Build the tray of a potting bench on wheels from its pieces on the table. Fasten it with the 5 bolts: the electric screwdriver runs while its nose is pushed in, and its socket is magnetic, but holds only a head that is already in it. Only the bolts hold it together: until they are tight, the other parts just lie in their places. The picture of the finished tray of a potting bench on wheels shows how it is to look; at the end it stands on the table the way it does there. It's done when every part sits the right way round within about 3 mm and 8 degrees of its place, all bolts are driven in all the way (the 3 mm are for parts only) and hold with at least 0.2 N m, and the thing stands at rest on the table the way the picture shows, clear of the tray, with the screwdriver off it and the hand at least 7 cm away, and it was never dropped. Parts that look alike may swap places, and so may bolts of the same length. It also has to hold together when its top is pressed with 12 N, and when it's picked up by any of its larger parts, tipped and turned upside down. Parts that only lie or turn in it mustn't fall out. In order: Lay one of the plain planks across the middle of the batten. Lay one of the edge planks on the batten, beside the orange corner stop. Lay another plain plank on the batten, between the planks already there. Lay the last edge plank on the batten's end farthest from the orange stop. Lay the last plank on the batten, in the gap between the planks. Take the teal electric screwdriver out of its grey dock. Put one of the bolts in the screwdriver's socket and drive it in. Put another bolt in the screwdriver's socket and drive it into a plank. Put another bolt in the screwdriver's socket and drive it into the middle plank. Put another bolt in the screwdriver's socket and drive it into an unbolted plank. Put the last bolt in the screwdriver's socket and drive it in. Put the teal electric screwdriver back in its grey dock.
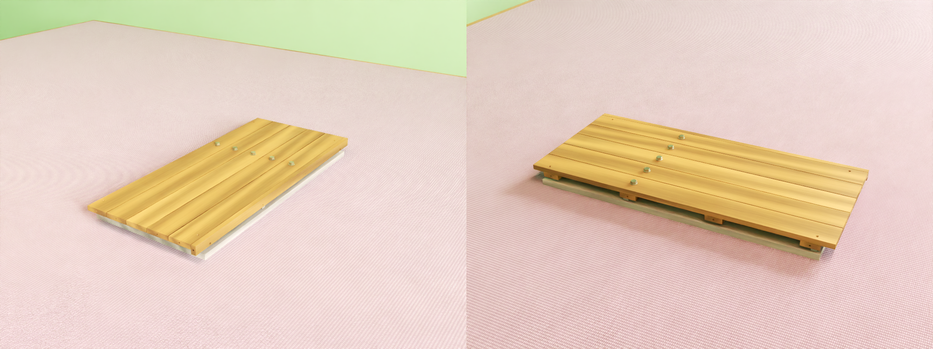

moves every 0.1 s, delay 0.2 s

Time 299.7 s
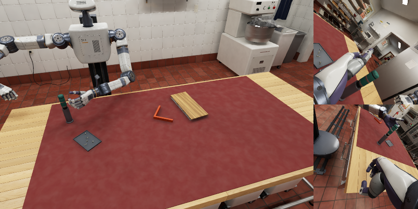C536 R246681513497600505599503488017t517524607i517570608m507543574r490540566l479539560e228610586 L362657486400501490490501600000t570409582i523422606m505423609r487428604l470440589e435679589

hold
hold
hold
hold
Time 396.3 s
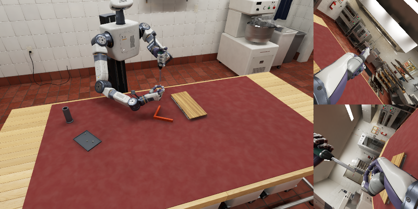C536 R502660525551465579582492444000t518541606i519554608m507545563r490543556l478541551e394679553 L494605508462503408408503538000t566405579i522455577m505458577r489459576l470451578e512652627

L501509500501499500500
hold
L500501500
hold
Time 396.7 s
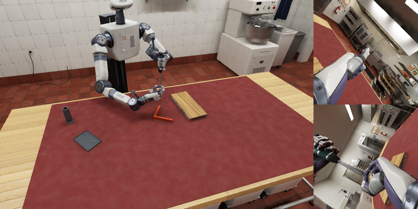C536 R502660525551465579582492444000t518541606i519553608m507545563r490543556l478541551e394679553 L494611508466502406406503534000t566405579i522455577m505458577r489459576l470451578e513652628

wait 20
R498498500499501500500
hold
R498497499
R499498499
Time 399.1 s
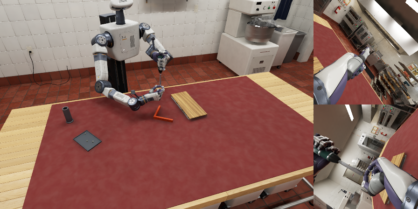C536 R501660525551466579582492443000t518541606i519553608m507545563r490543556l478541551e394679553 L494611508466503406406503534000t566405579i522455577m505458577r489459576l470451578e513652628

R500497499
R500497500
R500497500
R500498500
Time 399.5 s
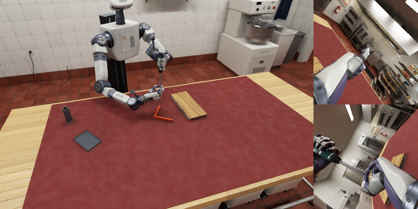C536 R501659525551466579582492443000t518541606i519554608m507545563r490543556l478541551e393679553 L494611508466503406406503534000t566405579i522455577m505458577r489459576l470451578e513652628

R501498500
hold
R502499501499500499500
R501499501499500500500
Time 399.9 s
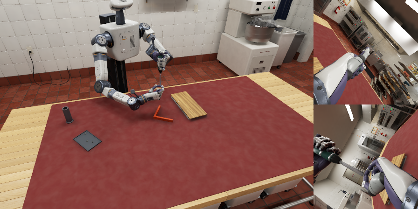C536 R501659525551466579582492443000t517541606i519554608m507545563r490543556l478541551e393679553 L494611508466503406406503534000t566405579i522455577m505458577r489459576l470451578e513652628

R501498500499500501500
R500498500499500503500
R500499500499500504500i501496498
R499498500498500506500
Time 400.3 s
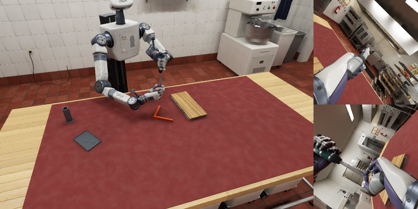C536 R502658525551467579582491443000t517541606i519554608m507545563r490543556l478541551e394679552 L494611508466503406406503534000t566405579i522455577m505458577r489459576l470451578e513652628

R498498499497500507500e487491488
R498497499497500507500
R498497499498499505500
R499498499499499503500
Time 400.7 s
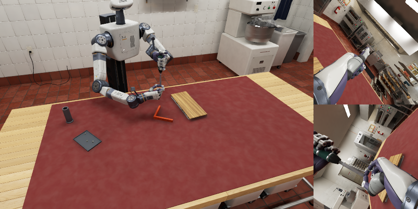C536 R502658525554473580582496443000t518541606i519554608m507545563r490543556l478541551e390677550 L494611508466503406406503534000t566405579i522455577m505458577r489459576l470451578e513652628

R499499499
R499501500
R499502500 L500501501
R500502501
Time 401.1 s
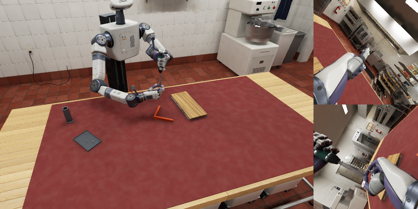C536 R501658525554476581583499444000t518541606i519554608m507545563r490543556l478541551e388675547 L494611508466503406406503534000t566405579i522455577m505458577r489459576l470451578e513652628

hold
hold
R499501500500500501500t501505497
hold
hold
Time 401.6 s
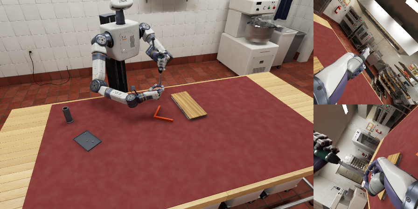C536 R501659525554476581583499444000t518541606i519554608m507545563r490543556l478541551e388675548 L494611508466503406406503534000t566405579i522455577m505458577r489459576l470451578e513652628

hold
hold
hold
R500500500
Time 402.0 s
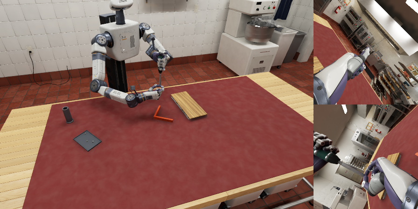C536 R501659525554476581583500444000t518541606i519554608m507545563r490543556l478541551e388675547 L494611508466502406406503534000t566405579i522455577m505458577r489459576l470451578e513653628

hold
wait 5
Rt501505497
hold
R500501500
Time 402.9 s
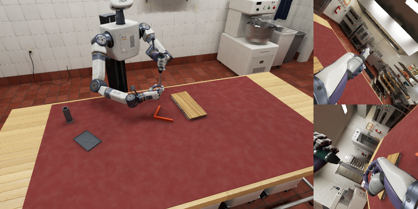C536 R501659525554477581583500444000t518541606i519554608m507545563r490543556l478541551e388675547 L494611508466502406406503534000t566405579i522455577m505458577r489459576l470451578e513653628

R500504501
R501506502
R500508502
R500507501
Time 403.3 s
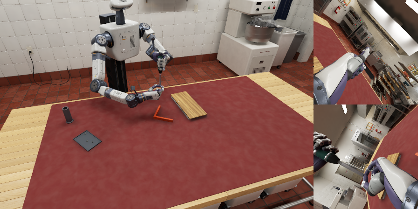C536 R501659525554477581583500444000t519541606i519554608m507545563r490543556l478541551e388675547 L494611508466502406406503534000t566405579i522455577m505458577r489459576l470451578e513653628

R500506501t500506497
R500504500t499504498i500497498l500501500
hold
R500499500t500504498
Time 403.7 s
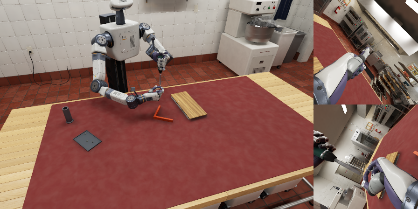C536 R501662525554477581583500444000t519542606i520552607m507545563r490543556l478541551e388676548 L494611508466503406406503534000t566405579i522455577m505458577r489459576l470451578e513652628

hold
hold
hold
hold
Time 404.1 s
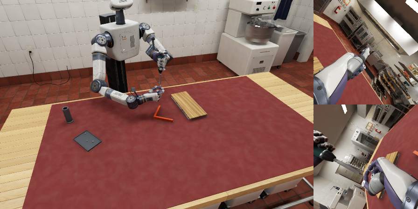C536 R501663526554476581583500444000t518542606i519552607m507545563r490543556l478542551e389676549 L494611508466503406406503534000t566405579i522455577m505458577r489459576l470451578e513652628

hold
hold
hold
hold
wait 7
